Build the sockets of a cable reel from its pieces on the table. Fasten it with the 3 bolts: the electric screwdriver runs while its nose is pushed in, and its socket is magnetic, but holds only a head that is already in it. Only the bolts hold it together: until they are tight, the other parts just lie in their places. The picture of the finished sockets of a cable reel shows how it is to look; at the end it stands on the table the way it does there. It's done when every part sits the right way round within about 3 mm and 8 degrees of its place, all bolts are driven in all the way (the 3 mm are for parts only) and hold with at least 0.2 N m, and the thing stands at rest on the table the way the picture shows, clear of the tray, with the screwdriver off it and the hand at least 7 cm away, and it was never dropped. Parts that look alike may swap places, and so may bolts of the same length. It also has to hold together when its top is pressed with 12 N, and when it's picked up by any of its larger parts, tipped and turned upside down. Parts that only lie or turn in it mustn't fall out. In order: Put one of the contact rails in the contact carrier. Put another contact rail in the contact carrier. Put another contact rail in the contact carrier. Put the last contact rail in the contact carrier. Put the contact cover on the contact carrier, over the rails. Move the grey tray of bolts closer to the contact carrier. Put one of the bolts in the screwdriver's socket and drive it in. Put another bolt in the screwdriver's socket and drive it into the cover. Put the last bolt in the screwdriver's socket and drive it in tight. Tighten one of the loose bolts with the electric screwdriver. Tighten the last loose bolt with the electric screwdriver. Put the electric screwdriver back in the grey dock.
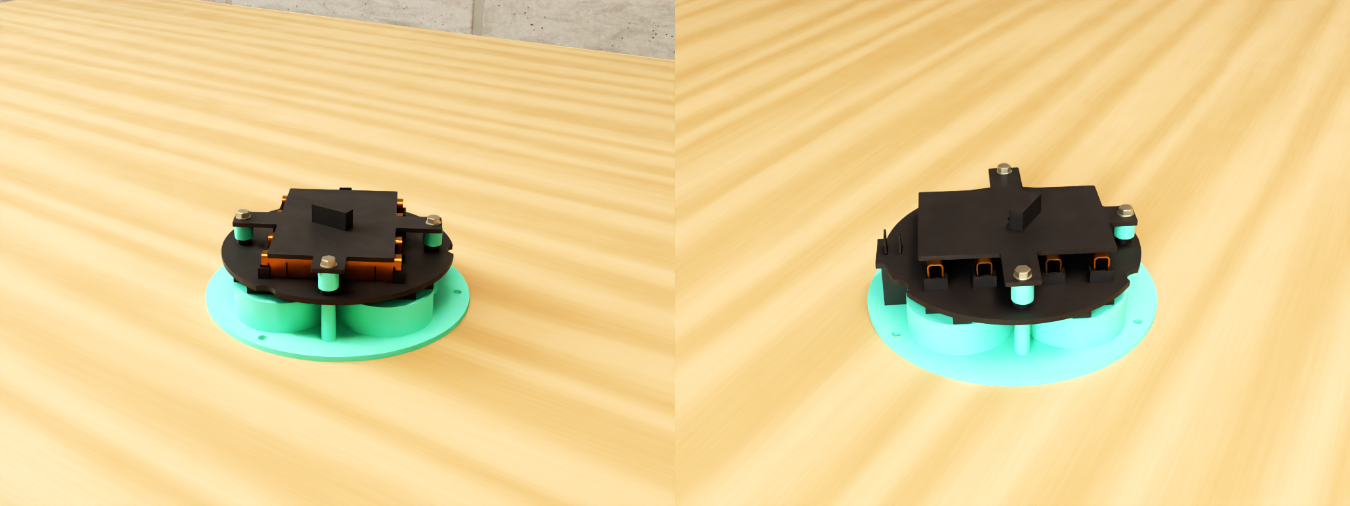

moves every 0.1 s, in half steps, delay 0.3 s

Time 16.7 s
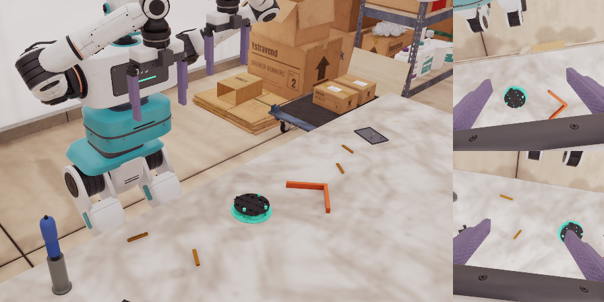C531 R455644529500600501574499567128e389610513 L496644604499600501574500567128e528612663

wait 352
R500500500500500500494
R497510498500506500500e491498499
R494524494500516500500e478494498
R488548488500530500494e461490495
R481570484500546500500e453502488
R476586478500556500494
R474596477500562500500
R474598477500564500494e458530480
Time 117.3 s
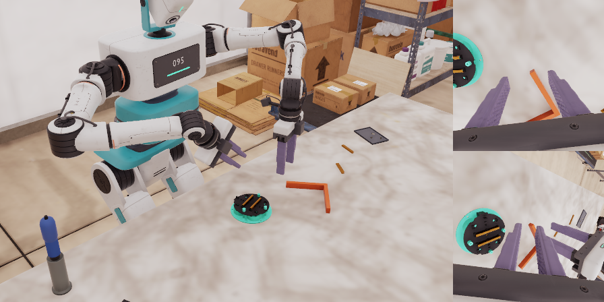C531 R508697556548570553548429551024e401650506 L543716576499600501547500588067e550631649

R503500502500498500500 L501500503500498500500
hold
L500500500
hold
hold
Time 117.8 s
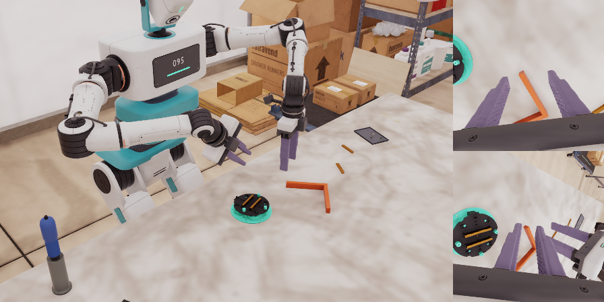C531 R511697560546570555547429553024e407651506 L546716581499600500544500590067e552631654

hold
L500500500
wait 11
L500500500500500500493
L509500505500504500500
L522500511500512500500
L542500520500522500500
L559502531500530500500
L573502537500538500500
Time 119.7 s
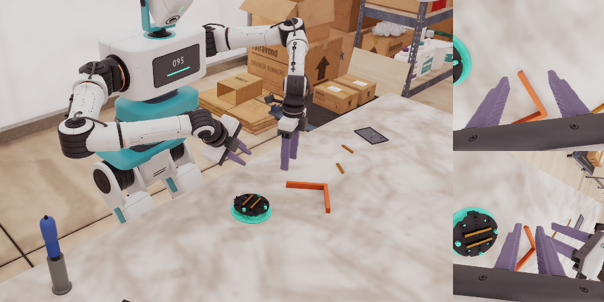C531 R511697560546570555546429553024e407651506 L547716581499600500546500589067e552631655

L581502539500542500500
L586500540501544498500e504506528
L585498542501546498500
L583496540501546498500
L582500538500544500500
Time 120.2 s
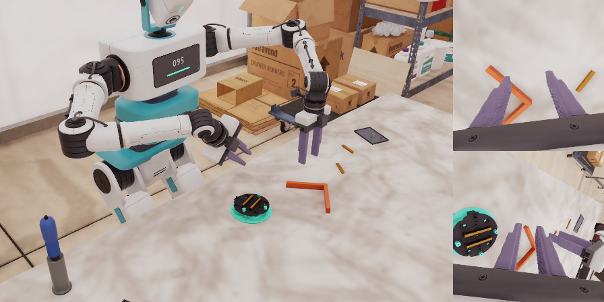C531 R511697560546570555546429553024e407651506 L563716589499600501570500572060e555635663

L579506536501544498500e502510504
L573510530499542497500
L556516524499538497500
L537524520501532498500
L520524510501524498500
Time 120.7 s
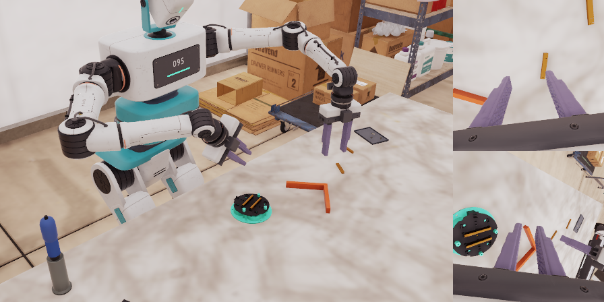C531 R511697560546570555546429553024e407651506 L588716601500600501595500533060e555638668

L508520502501514498500
L503512499500506500500
hold
hold
hold
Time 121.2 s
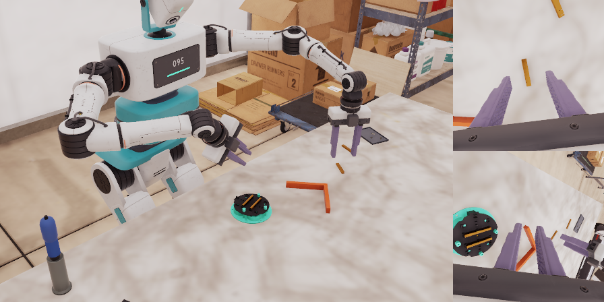C531 R511697560545570555546429553024e407651506 L596722605501600502599499511060e556642667

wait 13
L498500499500500500494
L498508499
L498518499500498500500
L497530498500496500500
L496542495499496497500
L498544496501496498494e500514493
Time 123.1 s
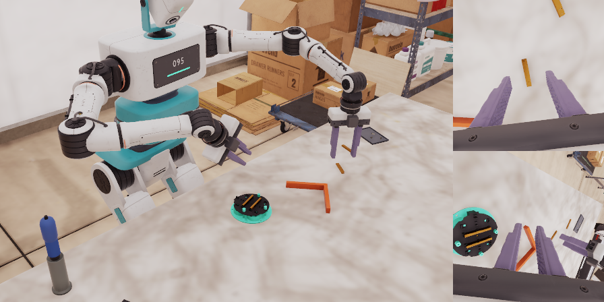C531 R511697560545570555546429553024e407651506 L595723605501600502599499510060e556643667

L499536497500498500500
L501526498500498500494
L500516500
L500508500500500500494
hold
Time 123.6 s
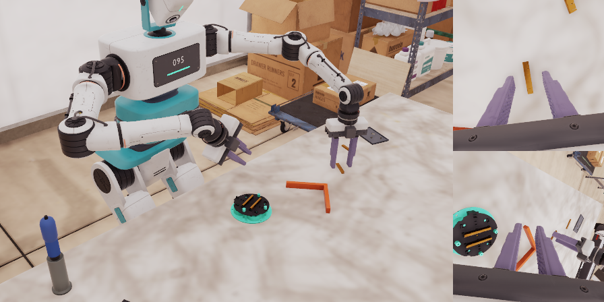C531 R511697560545570555546429553024e407650506 L595733604501600502599499513048e556647665

L500504500500500500494
hold
L502504501498500499494
hold
L503504502501500498494
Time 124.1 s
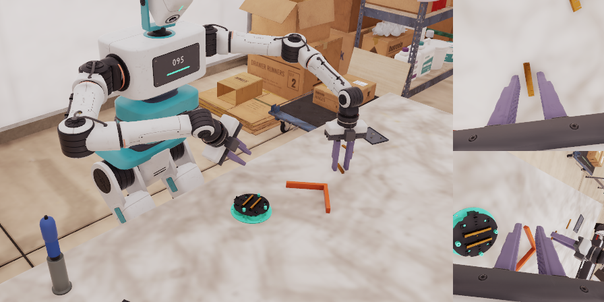C531 R511697560546570555546429553024e407651506 L594735604501600502599499514030e556648664

hold
L503504502500500500494
hold
L503504502501500498495
L503504502501500498500
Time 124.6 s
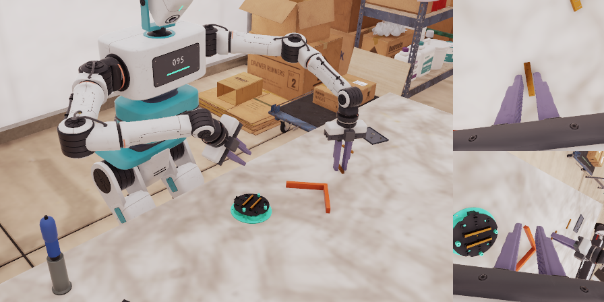C531 R511697560546570555546429553024e407651506 L594735604501600502599499514019e556648664

L503504502500500500497
hold
L502504501501500498497
hold
hold
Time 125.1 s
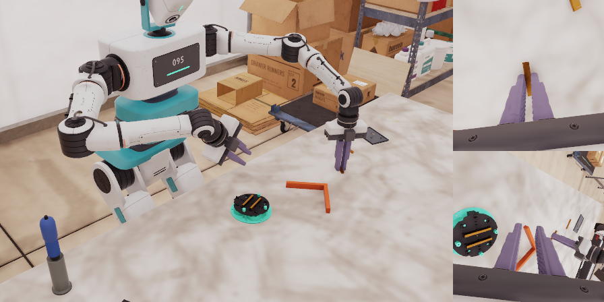C531 R511697560546570555546429553024e407651506 L594735604501600501599499514010e556648665

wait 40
R500500500502500501540 L502502501
R500500500504506505540 L501496503
R500500500509516512540 L499484502
R500500500516526519540 L490464494496496502500
R501498498523536528540 L477448488494492506500
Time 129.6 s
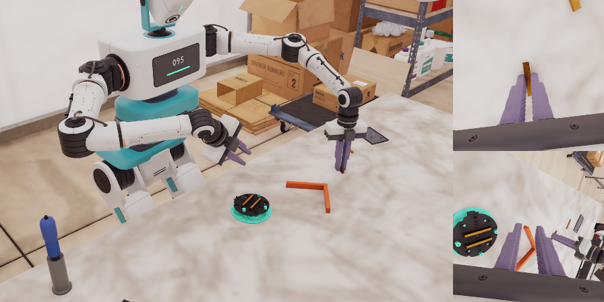C531 R511697560545570555547429552024e407651506 L594735604501600501599499514010e556648665

R499498497529544534539 L463442480489488510500e501470522
R499500497531548537500 L448442471486484515500
R499500497531550537500 L429452462485480517500
R498498499531550537500 L417464455484478519500
R498498499533550538500 L413476455483478520500
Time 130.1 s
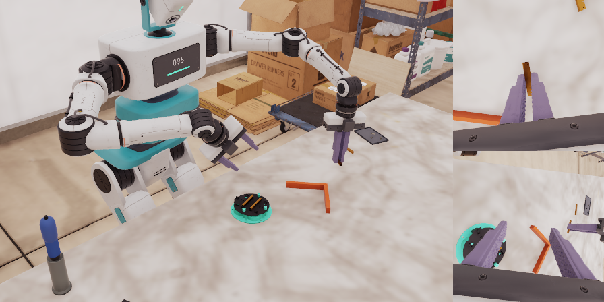C531 R511696559546570555569433528074e407649506 L591726602498600498598502518010e556643669

R499498497533550538500e498480499 L412480456485478521500e500498519
R499498497531550537500 L412484456487480522500
R498502499529548536500 L412484456487480522500
R504508505525540532500 L412486456486480524500e500506512
R510512511519530523500 L412482456486480524500
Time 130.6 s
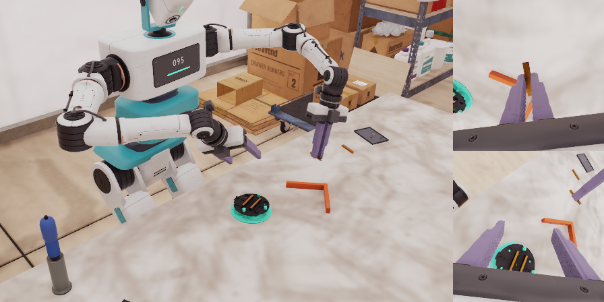C531 R511696558546570554589468467082e406646506 L567715590483596480590524537010e556641675

R512520514511518513500 L410482455487480525500
R513522517506508506500 L409482453487482525500
R511520516 L409484453487482525500e500508496
R509514512 L411486458489482526500
L418486462492484525500
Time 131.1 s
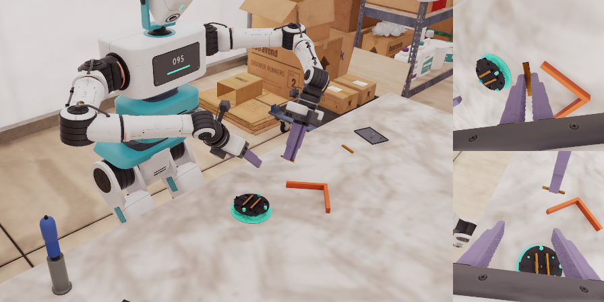C531 R513699560546571554576499435082e409643506 L543710578468587464573547549010e556642677

R502502501 L427488466491488523500
L446490473492490516500
L465492484496494511500e500500493
L484496492
L495500497499500502500
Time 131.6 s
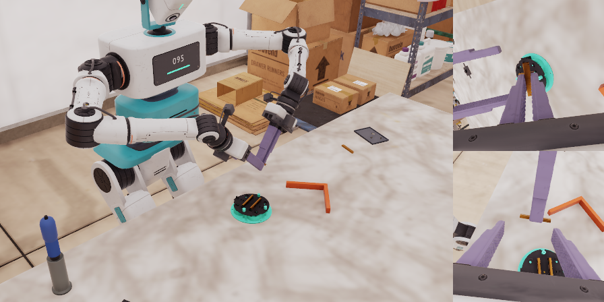C531 R514702563546571554576501435082e411644507 L519706566456575450552567553010e556645675

hold
hold
hold
hold
hold
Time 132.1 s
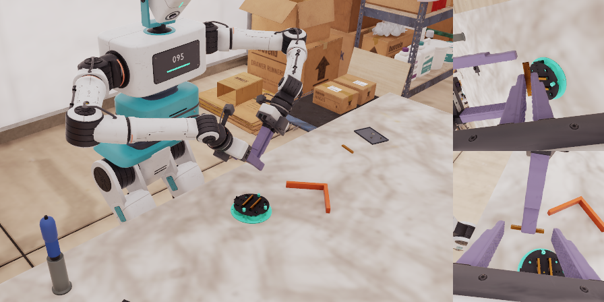C531 R514702563546571554576501435082e412644507 L514705564453571447547570553010e556645674

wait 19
R502502501500500500494
R502506504499502502500
R505508508
R504508509497500501500
R503508507497500501500
R503504502499500502494
hold
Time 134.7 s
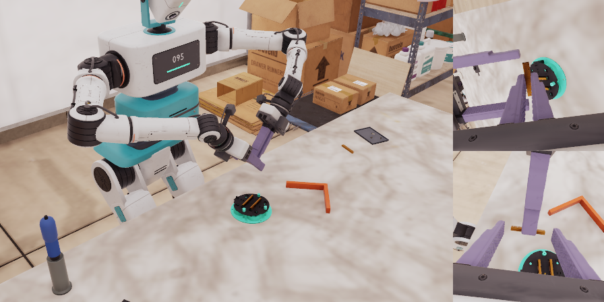C531 R515703564546571553575501434078e413643507 L515705564453571447547570553010e556645674

R500498500
R500498500500500500494
hold
R500500500500500500494
hold
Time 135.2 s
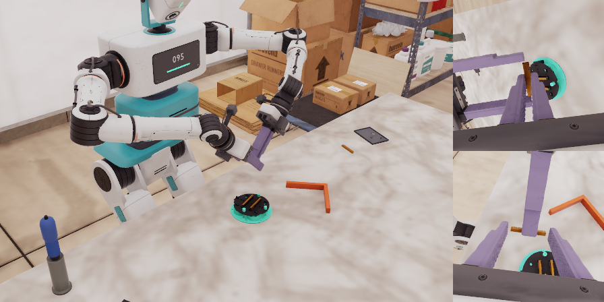C531 R515704564545572553575501434063e414643507 L515705564453571447547570553010e556645674

R500500500498500499494
hold
hold
hold
hold
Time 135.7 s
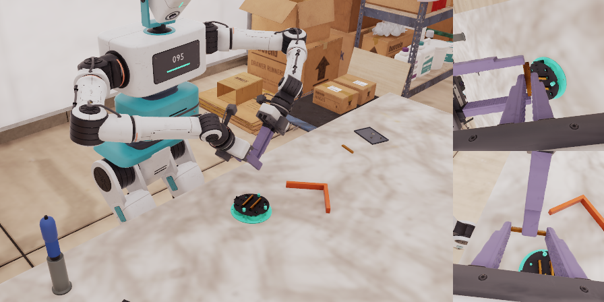C531 R515704564545572552575501434060e414643507 L515705564454571447547570553010e556645674

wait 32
L500500500500500500514
hold
hold
hold
hold
hold
L501498503
L506492506
R500502500 L512482512
R498504496 L519474523
